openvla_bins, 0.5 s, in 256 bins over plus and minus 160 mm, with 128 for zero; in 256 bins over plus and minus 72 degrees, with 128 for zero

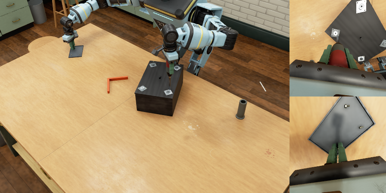R -535 -363 2238, 6 74 67, -49 60 -63, 6. L 130 -139 1538, 6 74 67, -27 -63 73, 36. Base. Camera 1210, -6 -74 -67

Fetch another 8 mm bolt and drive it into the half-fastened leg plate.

142 127 122 128 128 128 0 128 128 128 128 128 128 2 128 128 128
